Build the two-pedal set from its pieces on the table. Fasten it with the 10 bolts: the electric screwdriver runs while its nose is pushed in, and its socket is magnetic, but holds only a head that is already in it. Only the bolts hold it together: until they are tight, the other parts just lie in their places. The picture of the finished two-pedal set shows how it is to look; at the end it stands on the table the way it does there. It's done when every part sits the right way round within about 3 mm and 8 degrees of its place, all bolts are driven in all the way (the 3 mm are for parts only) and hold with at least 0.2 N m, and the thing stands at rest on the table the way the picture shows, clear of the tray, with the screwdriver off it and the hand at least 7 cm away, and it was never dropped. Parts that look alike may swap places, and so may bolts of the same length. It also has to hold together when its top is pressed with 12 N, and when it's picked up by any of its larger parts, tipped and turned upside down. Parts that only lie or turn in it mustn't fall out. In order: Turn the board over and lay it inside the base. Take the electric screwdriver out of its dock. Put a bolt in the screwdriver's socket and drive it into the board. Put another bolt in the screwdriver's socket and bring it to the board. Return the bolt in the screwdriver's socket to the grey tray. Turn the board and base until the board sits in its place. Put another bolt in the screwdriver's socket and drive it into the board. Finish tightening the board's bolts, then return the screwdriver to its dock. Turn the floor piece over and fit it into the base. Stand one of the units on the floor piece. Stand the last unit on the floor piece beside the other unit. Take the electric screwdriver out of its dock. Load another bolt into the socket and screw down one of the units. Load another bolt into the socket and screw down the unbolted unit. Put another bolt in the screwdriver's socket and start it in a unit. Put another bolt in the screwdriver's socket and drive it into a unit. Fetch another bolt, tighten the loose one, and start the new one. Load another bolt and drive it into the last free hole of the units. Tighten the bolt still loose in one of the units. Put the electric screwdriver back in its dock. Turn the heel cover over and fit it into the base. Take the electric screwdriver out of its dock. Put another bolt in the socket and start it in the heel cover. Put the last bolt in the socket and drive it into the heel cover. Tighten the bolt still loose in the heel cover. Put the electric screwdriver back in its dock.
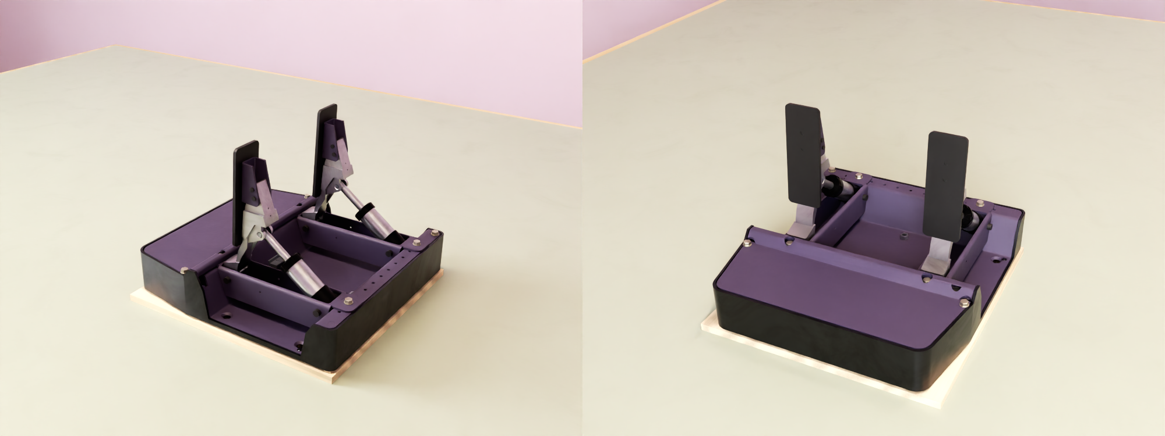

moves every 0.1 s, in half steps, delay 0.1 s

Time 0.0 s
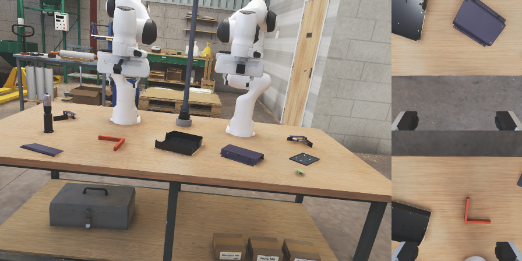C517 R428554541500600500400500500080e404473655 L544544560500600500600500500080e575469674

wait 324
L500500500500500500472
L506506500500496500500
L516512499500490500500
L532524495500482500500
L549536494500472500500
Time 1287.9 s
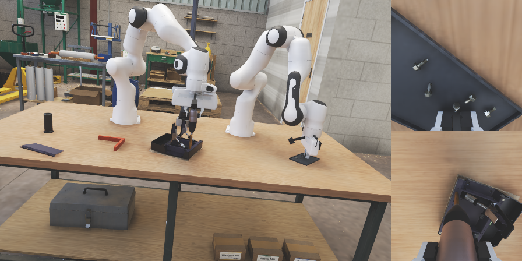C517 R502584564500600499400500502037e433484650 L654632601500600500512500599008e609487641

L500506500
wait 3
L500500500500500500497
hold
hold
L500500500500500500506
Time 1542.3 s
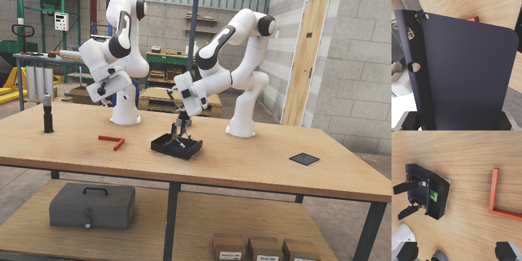C517 R414580575550587498414550507080e397469675 L475573582412547491546580462073e570473656

R450518496493480528500 L490504508473514484500
R450518496495480527500 L488506508473516484500
R450518496495480527500 L489506506473516484500
R450518496495480527500 L489506506474518486500
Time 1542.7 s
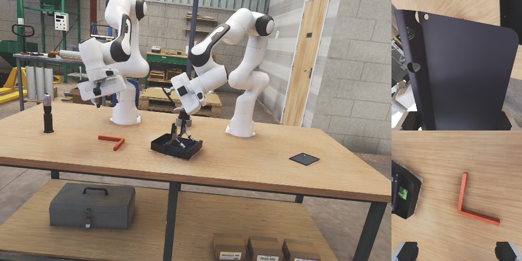C517 R403583574532595499405531491080e397469673 L473574583417555491549564441073e568473656

R449518494497480528500 L489506506474518486500
R449518494499478528500 L492506507475518483500
R454516495498480526500 L490504508475518483500
R459514497500482523500 L490504508476520485500
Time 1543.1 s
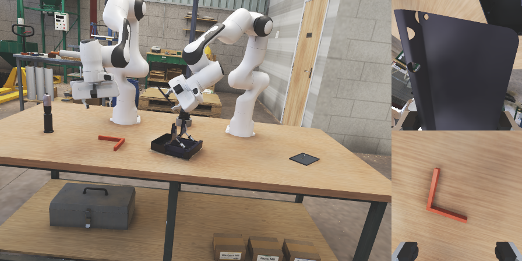C517 R392587573512599500404512475080e397469670 L471575585423563491547545424073e567474655

R470510498500486519500 L492506507478520484500
R480508498500492513500 L492506507478520484500
R489504500500496506500 L490506508478520484500
R496502499 L492506507478522484500
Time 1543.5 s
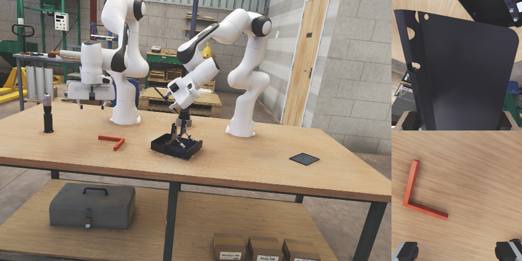C517 R386589572500600500406500466080e396470668 L469576586429570490538526411073e566474655

L494508506478522484500
R500500500 L493508505478522484500
L491506505480524484500
L492506507480524484500
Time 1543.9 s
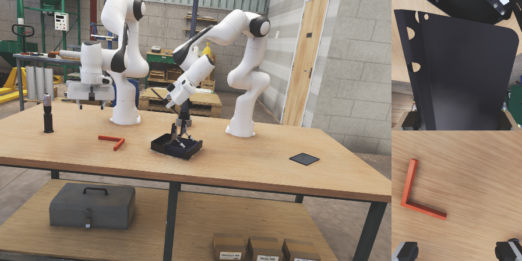C517 R386589572500600500406500466080e396470668 L467578588437577490523507403073e564475654

L494506506480524484500
L492506507482524485500
L491506505484524484500
L492508507484526484500
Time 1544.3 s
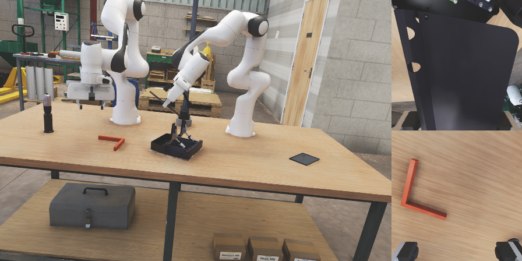C517 R386589572500600500406500466080e396470668 L466580589445583490505491401073e562475655

L494508506482526485500
L493508505482526485500
L491508505484528484500
L491508505486528484500
